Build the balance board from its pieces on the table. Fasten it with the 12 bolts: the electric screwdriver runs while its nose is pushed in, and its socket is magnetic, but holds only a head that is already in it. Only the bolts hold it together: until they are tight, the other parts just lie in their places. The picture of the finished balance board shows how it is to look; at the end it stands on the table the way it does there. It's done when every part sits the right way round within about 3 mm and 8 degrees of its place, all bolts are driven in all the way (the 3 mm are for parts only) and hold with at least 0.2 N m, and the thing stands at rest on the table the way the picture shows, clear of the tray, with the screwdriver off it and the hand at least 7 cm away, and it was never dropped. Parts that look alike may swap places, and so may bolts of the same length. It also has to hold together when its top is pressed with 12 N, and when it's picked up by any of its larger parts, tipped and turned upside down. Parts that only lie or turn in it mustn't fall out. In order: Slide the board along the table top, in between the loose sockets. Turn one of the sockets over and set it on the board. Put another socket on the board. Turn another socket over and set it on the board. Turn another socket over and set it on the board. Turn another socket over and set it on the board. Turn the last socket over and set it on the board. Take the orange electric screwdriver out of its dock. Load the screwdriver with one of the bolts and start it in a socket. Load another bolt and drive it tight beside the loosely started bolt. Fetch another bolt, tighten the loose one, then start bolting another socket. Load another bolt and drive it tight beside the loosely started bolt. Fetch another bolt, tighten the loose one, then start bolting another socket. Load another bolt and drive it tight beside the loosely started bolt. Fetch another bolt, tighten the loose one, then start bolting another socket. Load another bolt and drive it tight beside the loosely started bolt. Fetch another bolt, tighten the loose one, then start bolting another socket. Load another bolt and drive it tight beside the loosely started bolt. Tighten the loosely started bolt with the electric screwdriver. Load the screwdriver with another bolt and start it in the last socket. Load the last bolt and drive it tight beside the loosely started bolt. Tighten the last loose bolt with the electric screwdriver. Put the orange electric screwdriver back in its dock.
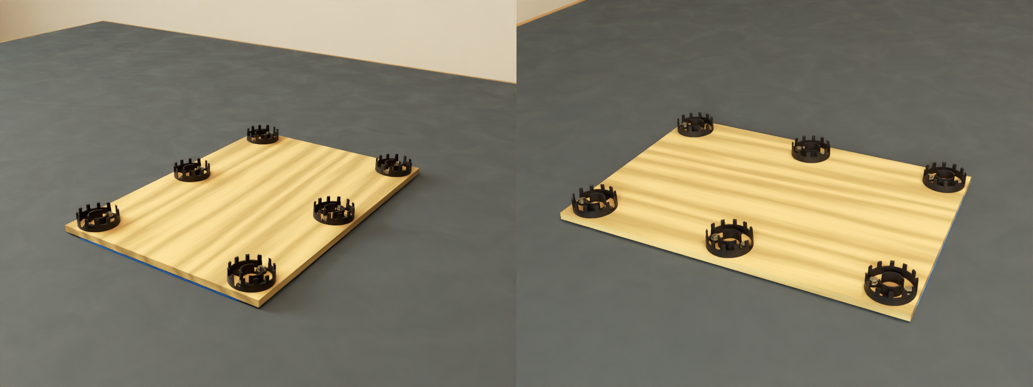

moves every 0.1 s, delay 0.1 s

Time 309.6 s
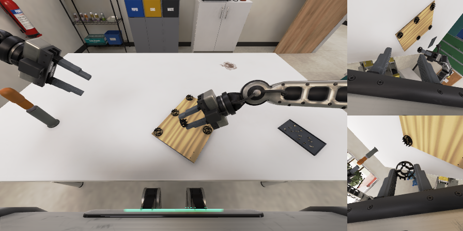C552 R508584307422562499560575470037e614529279 L427558325570571500569432523056e372521255 E500552

R505508489530470487500 L447495502508512517500
R505508490528469487500 L446495501507512518500e502491502
R505509490526467487500 L447496500507513518508
R505509490525466487500e487488511 L447498500506514517500
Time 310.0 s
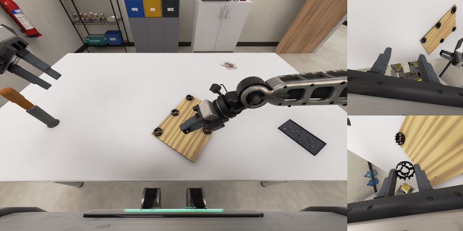C552 R510588302436577500572560535037e611524283 L403556326550587499587450502056e373519255 E500552

R505508490524465487500 L447500502505513517517e503494505
R505509490521463486500 L447502503504513518500
R505510490519462486500 L449503503503514518509
R505511491517461487500 L451507503502514516500
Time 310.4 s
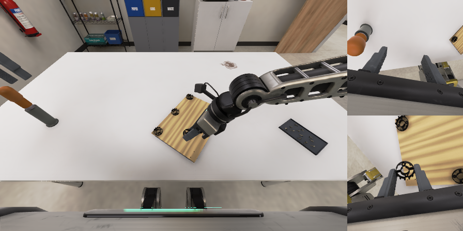C552 R511592293454589500547524585037e603519282 L378555322526597500595475480073e372517252 E500552

R505510492515460487500 L456507503501512514504
R505509491513460487500e475488515 L466507502501510512500
R505509491511459487500 L476507502501507509500
R504509491509458487500 L486507501500504505500
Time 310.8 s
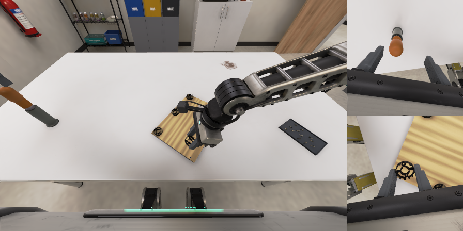C552 R513597289473596500491497600037e594515289 L359558323505600499593495463086e373516254 E500552

R504510491507460487500 L494506501
R505511492504464488500e471494511
R504512494502470490500
R503512496501479494500
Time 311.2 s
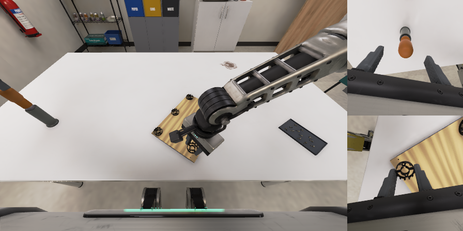C552 R515601285493600500435495576037e581512295 L356561323501600499592499460086e373517255 E500552

R502512497500487496500
R501509498500494498500
R500507499
hold
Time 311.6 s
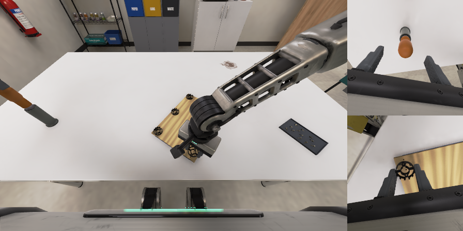C552 R516606284500600500419500559037e576513297 L356560323501600499592499460086e373517255 E500552

hold
hold
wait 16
R500503500
R500506500
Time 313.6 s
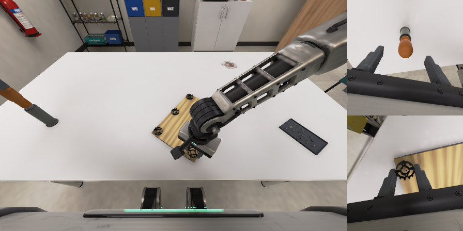C552 R516607284500600500419500559037e576514298 L356560323501600499592499460086e373517255 E500552

R500509500501500501500
R500509500
R500507500
R500505501
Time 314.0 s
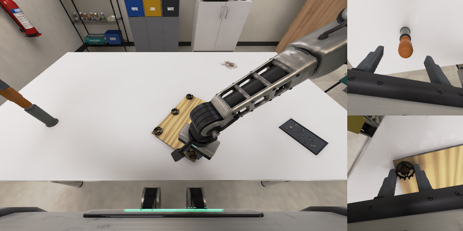C552 R516610284499600501419499559037e575516298 L356560323501600499592499460086e373517255 E500552

R500504501
hold
R500502499
hold
hold
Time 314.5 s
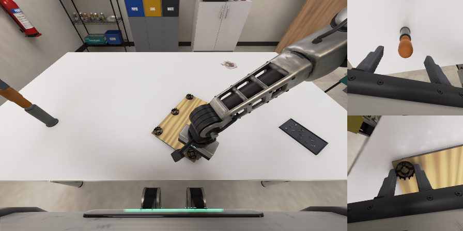C552 R516611284499600501419499559037e575517299 L356560323501600499592499460086e373517255 E500552

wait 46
R500502499500500500519
hold
hold
R500500500
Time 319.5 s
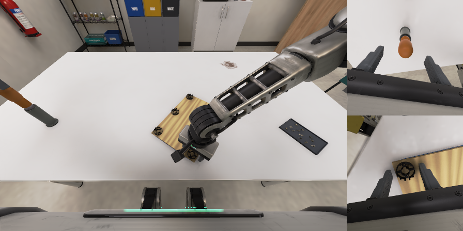C552 R516612284499600501419499559056e575517299 L356560323501600499592499460086e373517255 E500552

R500498500 L500501500500500500497e500497498
R500496500 L501504499
R500493501 L501509499500500500486
R501486503500503500500 L500516499
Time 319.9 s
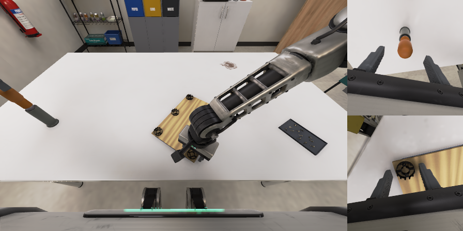C552 R516611284499600501419499559056e575517299 L356562323501600499592499460073e373517254 E500552

R503478505500509500500 L500522499500500500490
R504471509499517500500e513479490 L500526499
R506466514499525500500 L500529499500500500492
R508461519500533500500 L500530500
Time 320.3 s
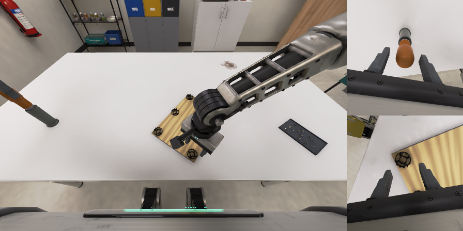C552 R517600287499600500432499573056e579511296 L356572323500600499592499460054e372520253 E500552

R509461521500536499500 L500527500
R508465521500534499500 L500520499
R507472518500528500500e510485487 L500513499
R506481513500520500500 L500507500
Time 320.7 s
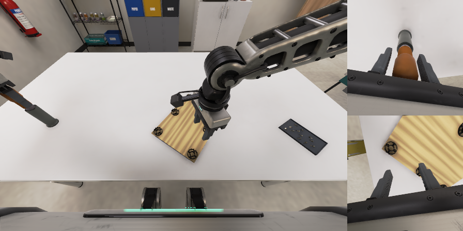C552 R521583297500600501482499598056e588501287 L356583322500600499592499460054e371523253 E500552

R504489508500512500500 L500502500500500500460
R501495504500505500500 L500500500500500500460
L500500500500500500460
L500500500500500500490
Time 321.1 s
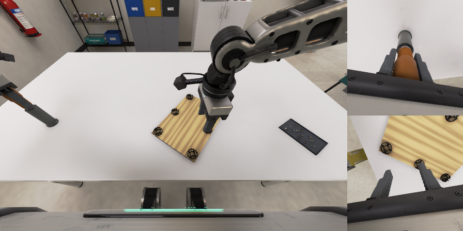C552 R522579299500600501493499600056e589499286 L356583322500600499592499460037e371523253 E500552

L500500500500500500490
L500500500500500500490
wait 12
L500498500
L500495500
L501489500
L501483500
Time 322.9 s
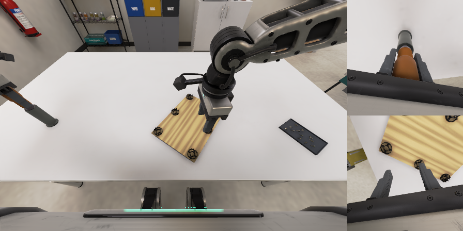C552 R522580299500600501493499600056e589499286 L356583322500600499592499460037e371523253 E500552

L501474500e501491499
L500467500
L501460501
L502457502500500500500
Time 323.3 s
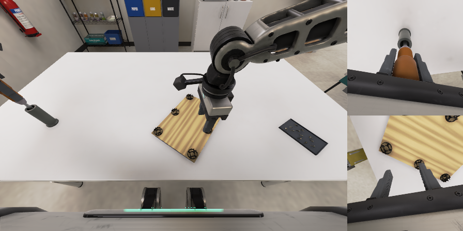C552 R522580299500600501493499600056e589499286 L356572322500600499592499460037e372520252 E500552

L509459502
L518466501
L529475502
L539483502
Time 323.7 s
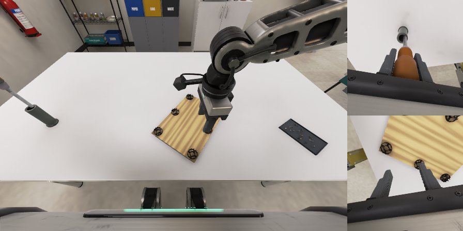C552 R522580299500600501493499600056e589499286 L362554323500600499592500460037e373515254 E500552

L546488503500500500500e502493500
L550492503
L551495503
L551498503
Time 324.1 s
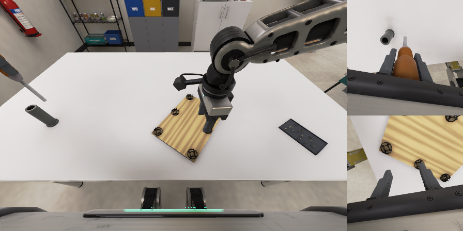C552 R522580299500600501493499600056e589499286 L382550324500600499592500460037e374512256 E500552

L552499503e507491510
L552500502
L552499501
L552499501
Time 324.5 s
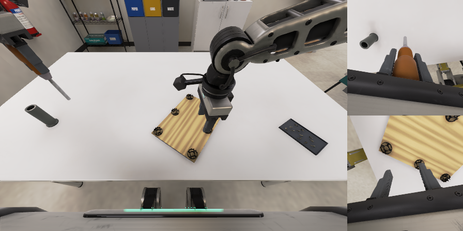C552 R522580299500600501493499600056e589499286 L405549325500600499592500460037e378508261 E500552

L552499501e515486518
L552500502
L552501502
L552502503
